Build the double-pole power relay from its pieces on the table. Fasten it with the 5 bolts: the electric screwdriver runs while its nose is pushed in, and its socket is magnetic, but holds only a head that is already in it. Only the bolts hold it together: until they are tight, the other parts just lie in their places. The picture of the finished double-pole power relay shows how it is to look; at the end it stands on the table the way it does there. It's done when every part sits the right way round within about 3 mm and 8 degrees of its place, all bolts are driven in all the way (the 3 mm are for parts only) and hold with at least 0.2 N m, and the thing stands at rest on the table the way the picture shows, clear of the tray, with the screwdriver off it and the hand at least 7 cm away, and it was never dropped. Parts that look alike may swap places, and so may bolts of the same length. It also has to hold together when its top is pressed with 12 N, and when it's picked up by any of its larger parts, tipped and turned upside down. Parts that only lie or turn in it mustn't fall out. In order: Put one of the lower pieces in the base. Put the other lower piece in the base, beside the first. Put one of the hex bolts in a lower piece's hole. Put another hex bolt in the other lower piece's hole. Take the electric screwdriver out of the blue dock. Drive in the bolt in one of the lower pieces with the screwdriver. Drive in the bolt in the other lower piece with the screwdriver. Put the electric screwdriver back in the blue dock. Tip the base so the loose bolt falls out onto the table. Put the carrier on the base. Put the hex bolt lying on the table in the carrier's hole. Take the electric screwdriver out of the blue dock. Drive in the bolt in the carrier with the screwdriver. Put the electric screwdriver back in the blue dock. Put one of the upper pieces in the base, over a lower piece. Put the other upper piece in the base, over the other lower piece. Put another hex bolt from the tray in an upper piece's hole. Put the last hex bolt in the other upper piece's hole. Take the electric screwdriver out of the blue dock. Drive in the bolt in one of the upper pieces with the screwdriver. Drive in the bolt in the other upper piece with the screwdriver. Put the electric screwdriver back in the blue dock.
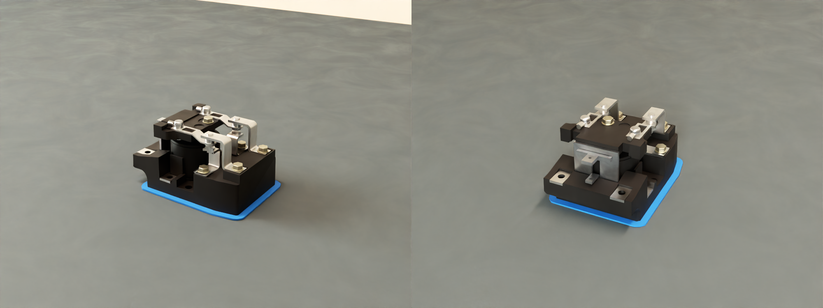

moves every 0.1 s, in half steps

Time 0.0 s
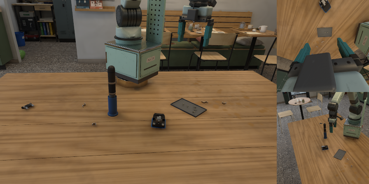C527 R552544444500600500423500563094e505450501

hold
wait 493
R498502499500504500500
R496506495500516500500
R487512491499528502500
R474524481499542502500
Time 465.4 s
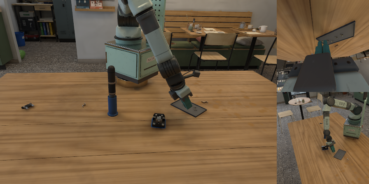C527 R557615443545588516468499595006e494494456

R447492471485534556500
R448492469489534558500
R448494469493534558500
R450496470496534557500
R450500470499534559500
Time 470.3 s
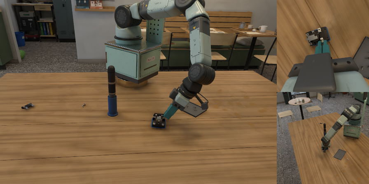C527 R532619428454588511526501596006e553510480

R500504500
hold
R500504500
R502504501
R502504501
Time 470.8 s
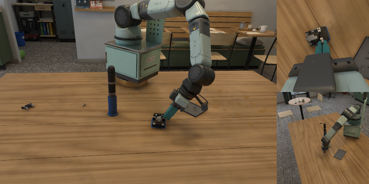C527 R532620428454588512527501596006e553511479

R500504500
hold
R498502499
R500502500
R500504500
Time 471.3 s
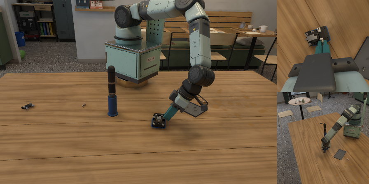C527 R531621428454588512527501596006e553511479

hold
R500502500
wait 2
R500502500
hold
R500502500
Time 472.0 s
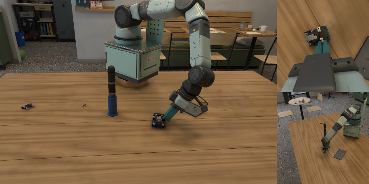C527 R532621428454588511526501596006e553512479

R500502500
R500500500
hold
hold
hold
hold
hold
hold
hold
R500502500
hold
hold
hold
hold
hold
hold
hold
hold
hold
hold
hold
hold
hold
hold
hold
hold
hold
hold
hold
hold
hold
hold
R502502501
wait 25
R501502503501500498515
R501502503501500498504
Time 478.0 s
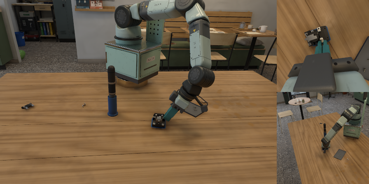C527 R532621428454588511526501596006e553512479

hold
hold
hold
hold
R500500500500500500505
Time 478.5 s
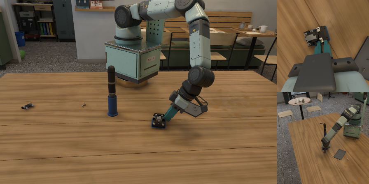C527 R532622429454588512526501596010e553512479

hold
hold
hold
hold
hold
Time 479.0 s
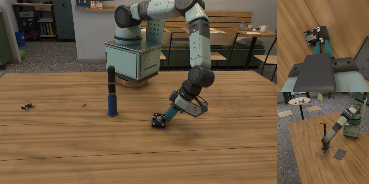C527 R532622429454588512526501596015e553512479

hold
hold
hold
hold
hold
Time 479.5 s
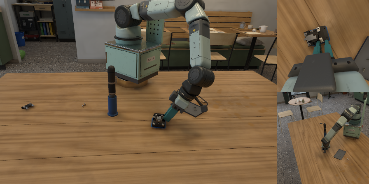C527 R532622429454588512526501596015e553512479

hold
hold
hold
hold
hold
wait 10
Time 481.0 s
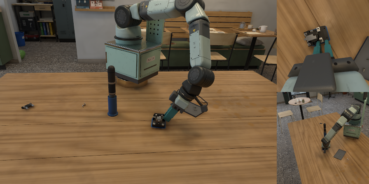C527 R532622429454588512526501596015e553512479

hold
hold
hold
hold
hold
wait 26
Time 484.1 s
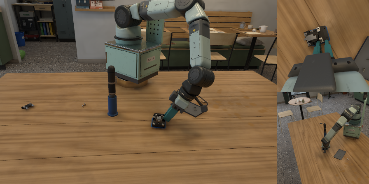C527 R532622429454588512526501596015e553512479

hold
hold
hold
hold
hold
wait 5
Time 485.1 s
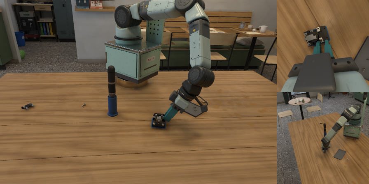C527 R532622429454588512526501596015e553512479

hold
hold
hold
hold
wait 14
R501496498
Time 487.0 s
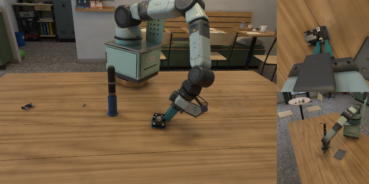C527 R532622429454588512526501596015e553512479

R501492498
R503492499
R503492499500500500510
hold
hold
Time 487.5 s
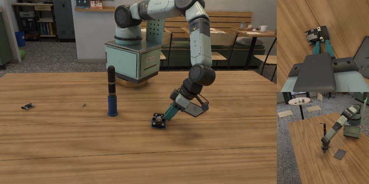C527 R532620428454588512526501596025e553511479

hold
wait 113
R500500500500500500484
R502498501498498492500
R503496499495494479500
R504496497493492471500
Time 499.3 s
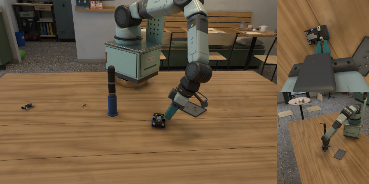C527 R532619428460591510525500597008e551507479

R504496497493490467500
R504496497493490467500
R504496497493490467500
R503498499496494475500
R500504500
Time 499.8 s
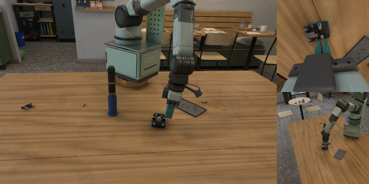C527 R533619428488599502517500599008e537493473

R500508500
R498508499500500500500
R498506499
hold
R500502500
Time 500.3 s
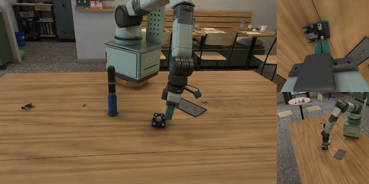C527 R533620428489599502517500599008e536494472

R500502500
R500502500
R500502500
hold
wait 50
R497500501
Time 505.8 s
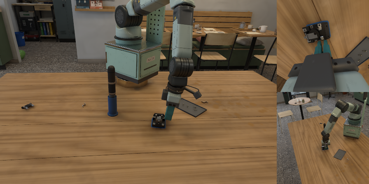C527 R533621428489599502517500599008e536494472

hold
R496502500
R496502500
R495500502
hold
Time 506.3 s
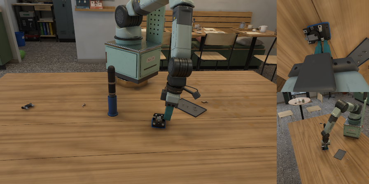C527 R532621428489599502517500599008e536494471

R497500501
hold
hold
R497500501
hold
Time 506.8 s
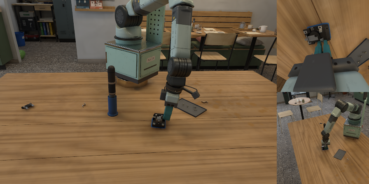C527 R532621428488599502517500599008e536494471

hold
hold
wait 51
R499500502
hold
R501500503
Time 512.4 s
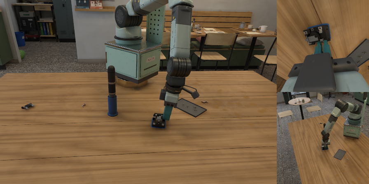C527 R531621428488599502517500599009e535494471

hold
hold
hold
hold
hold
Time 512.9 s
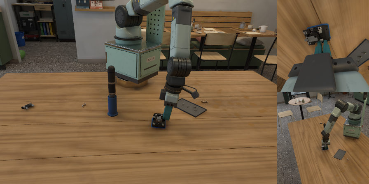C527 R531621428488599502517500599008e536494471

hold
hold
hold
hold
hold
